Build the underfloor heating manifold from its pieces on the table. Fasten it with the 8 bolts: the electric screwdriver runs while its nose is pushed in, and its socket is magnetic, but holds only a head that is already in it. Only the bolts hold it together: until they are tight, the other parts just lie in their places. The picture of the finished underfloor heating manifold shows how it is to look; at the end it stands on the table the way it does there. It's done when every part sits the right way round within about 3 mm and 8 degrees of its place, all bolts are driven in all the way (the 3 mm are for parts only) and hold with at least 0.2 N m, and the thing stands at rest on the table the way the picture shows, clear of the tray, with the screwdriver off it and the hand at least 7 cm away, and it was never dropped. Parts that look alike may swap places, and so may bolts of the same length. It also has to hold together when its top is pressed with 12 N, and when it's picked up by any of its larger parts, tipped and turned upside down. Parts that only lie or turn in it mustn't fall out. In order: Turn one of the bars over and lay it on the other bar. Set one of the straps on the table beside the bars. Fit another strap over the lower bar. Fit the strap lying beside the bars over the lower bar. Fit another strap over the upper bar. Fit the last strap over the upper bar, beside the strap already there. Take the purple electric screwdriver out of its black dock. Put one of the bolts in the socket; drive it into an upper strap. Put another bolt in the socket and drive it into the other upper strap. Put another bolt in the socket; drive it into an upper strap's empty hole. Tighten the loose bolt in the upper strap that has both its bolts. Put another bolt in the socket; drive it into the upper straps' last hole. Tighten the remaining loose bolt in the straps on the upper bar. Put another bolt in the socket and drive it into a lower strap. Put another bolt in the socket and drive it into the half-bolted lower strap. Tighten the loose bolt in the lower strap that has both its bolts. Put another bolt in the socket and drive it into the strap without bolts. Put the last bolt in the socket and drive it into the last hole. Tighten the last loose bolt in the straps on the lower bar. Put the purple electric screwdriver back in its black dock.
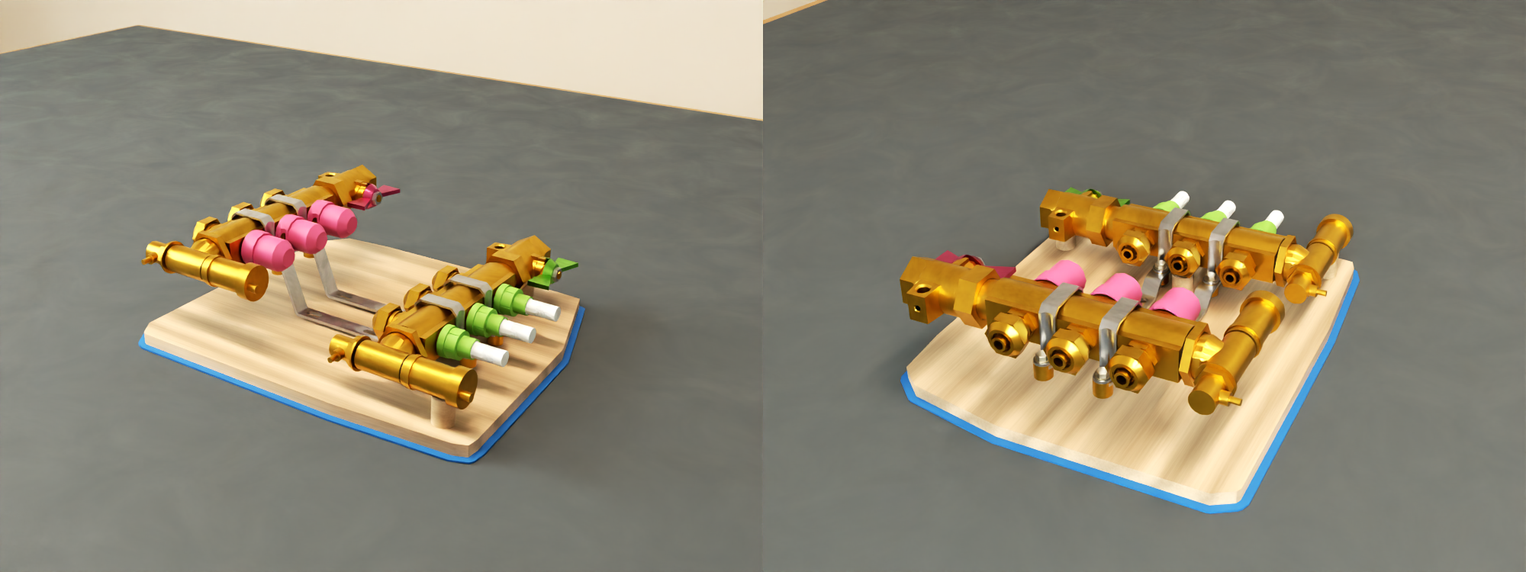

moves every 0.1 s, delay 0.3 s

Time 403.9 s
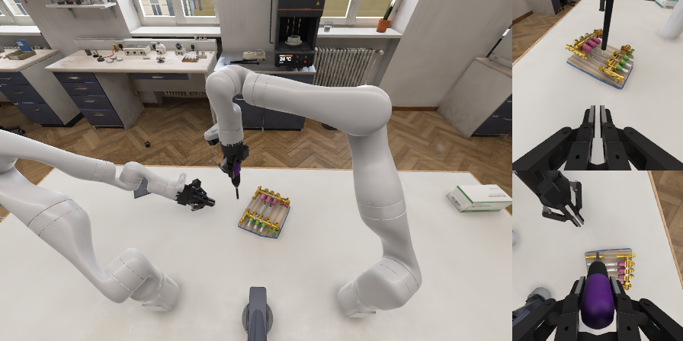C547 R481631374502600497550501587035e553549340 L449681374578562506512494401007e346574337

R542516519500497500500 L453502515491492512500
R535519516 L453502517491491513500
R526519512500499499500 L453503517492491513500
R516515507500499499500 L452503518492490513500
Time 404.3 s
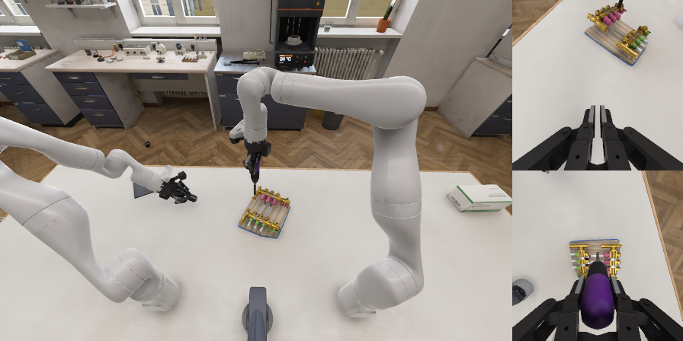C547 R500636382502600497546501589035e566545340 L428682380567575505525485404007e356560332

R509511504 L451504518492490513500
R504505502 L452504518493490514500
L452505517494489514500
L452505518495489514500
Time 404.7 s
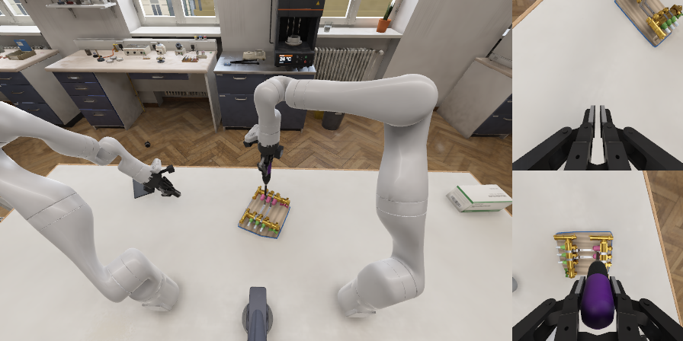C547 R510643386503600497545501589035e573545341 L408683388552586504542479411007e366553334

L452505518495488514500
L453506519495488514500
L453508520496488514500
L454511519497488514500
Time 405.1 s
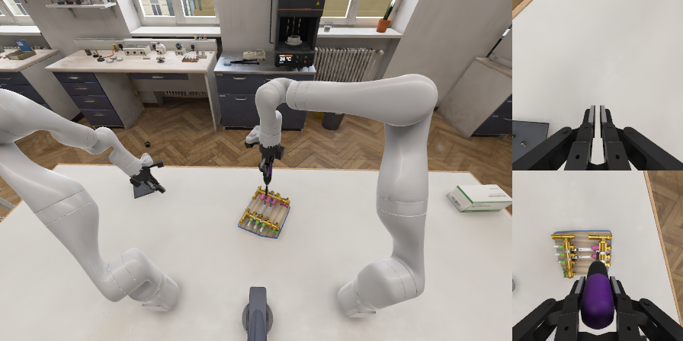C547 R510644387503600497545501589035e573545342 L387685395533594503559482421007e372552339

L455514517497488514500e514510525
L461514515498490513500
L468514512499492510500
L478512508500494507500
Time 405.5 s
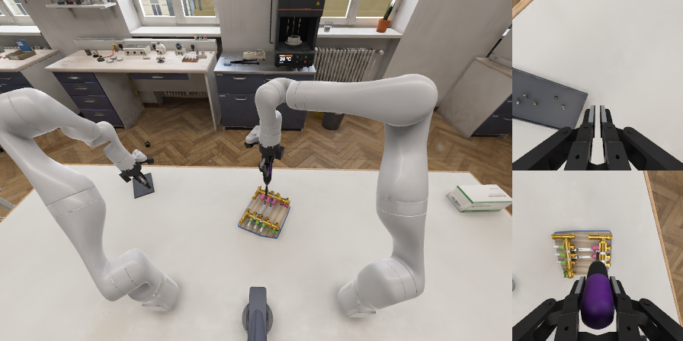C547 R510644387503600497545501589035e573545341 L367688403514599502575491435007e377555347

L487510505500497505500
L496505504
L499502501500500501500
hold
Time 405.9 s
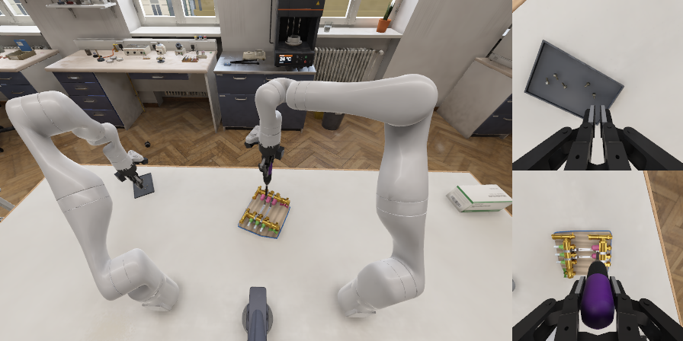C547 R510644387503600497545501589035e573545341 L354693407502600501583499444007e379560354

hold
hold
hold
hold
hold
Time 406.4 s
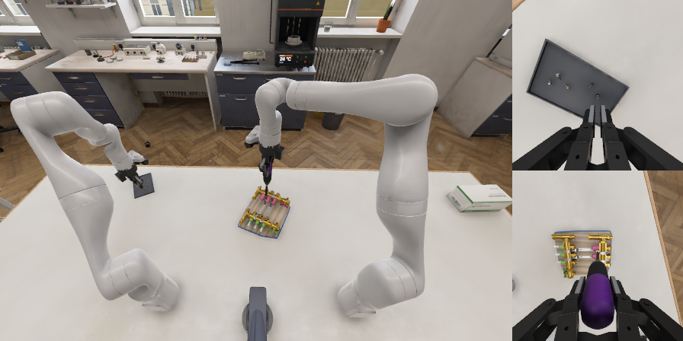C547 R510644387503600497545501589035e573545342 L353694407500600501583501444007e380561356

hold
hold
hold
hold
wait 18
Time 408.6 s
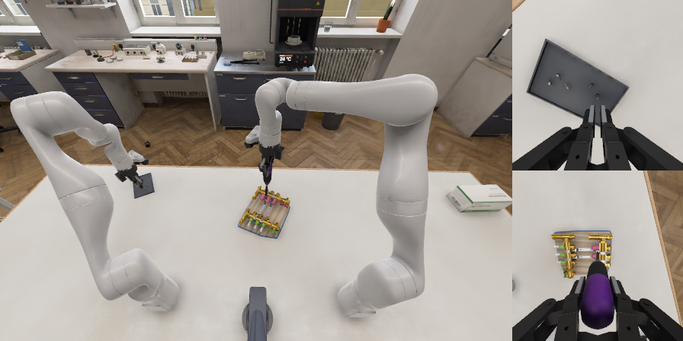C547 R510644387503600497545501589035e573545342 L354694407500600501583501444007e380560356

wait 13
R500500500
R500502500
R501505499
R501507499
